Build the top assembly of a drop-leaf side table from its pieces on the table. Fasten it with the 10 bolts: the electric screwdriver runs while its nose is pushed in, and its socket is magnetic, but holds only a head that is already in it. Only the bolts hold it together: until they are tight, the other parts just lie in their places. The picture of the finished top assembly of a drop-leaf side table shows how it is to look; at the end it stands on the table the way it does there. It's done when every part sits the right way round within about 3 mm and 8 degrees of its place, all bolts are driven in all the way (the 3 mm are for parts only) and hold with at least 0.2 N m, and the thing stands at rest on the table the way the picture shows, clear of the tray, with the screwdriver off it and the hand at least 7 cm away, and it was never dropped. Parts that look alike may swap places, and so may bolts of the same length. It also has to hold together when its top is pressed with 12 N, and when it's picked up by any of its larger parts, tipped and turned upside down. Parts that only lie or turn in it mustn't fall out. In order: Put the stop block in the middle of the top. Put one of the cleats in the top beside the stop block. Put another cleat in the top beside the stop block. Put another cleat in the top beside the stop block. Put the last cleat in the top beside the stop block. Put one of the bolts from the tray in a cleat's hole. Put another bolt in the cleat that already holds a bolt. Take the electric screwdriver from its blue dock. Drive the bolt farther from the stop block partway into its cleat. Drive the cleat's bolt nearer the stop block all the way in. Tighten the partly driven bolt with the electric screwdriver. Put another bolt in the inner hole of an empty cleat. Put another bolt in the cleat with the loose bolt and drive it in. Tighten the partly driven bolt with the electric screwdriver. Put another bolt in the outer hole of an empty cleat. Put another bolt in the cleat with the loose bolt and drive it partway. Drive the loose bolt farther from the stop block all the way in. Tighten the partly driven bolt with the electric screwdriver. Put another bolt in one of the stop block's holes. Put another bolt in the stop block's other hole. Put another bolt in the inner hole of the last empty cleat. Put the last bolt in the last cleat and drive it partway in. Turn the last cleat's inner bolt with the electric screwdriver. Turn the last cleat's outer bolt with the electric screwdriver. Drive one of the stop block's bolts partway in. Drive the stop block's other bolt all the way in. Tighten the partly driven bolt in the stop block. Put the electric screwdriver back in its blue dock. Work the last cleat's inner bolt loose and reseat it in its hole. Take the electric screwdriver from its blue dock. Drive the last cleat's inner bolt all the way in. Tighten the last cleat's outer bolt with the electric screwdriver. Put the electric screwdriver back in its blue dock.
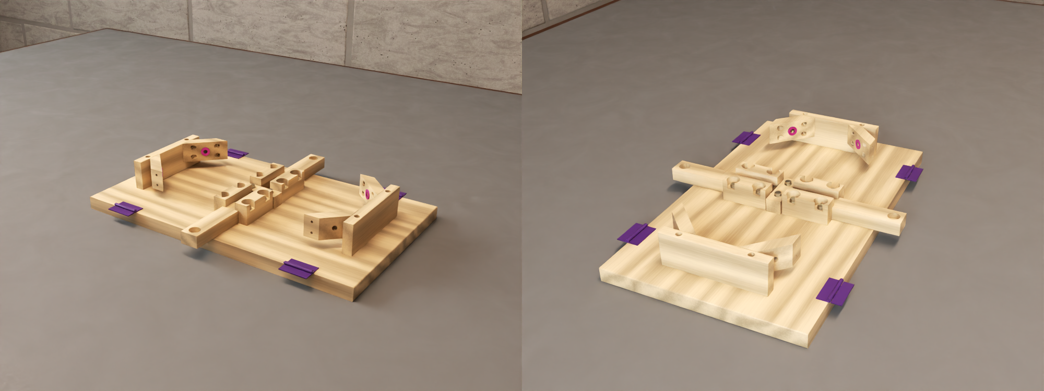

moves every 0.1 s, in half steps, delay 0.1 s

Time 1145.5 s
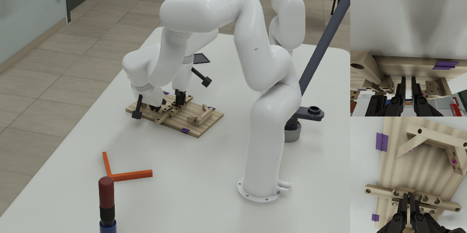C531 R514711633500600501467501405001e585587676 L491716629524584549412499547011e536596550

R498502501
hold
hold
hold
hold
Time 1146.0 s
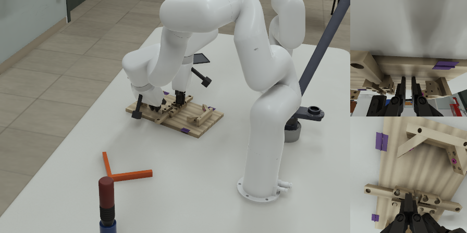C531 R514711633500600501467501405000e585588676 L491716629525584549412499547011e536596550

hold
hold
hold
hold
hold
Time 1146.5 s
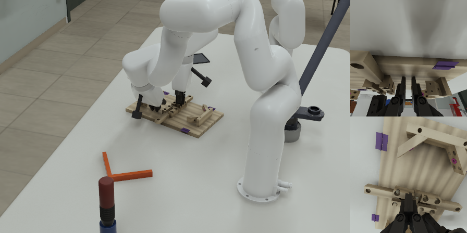C531 R514711633500600501467501405000e585588676 L491716629524584549412499547011e536596550

hold
hold
hold
hold
hold
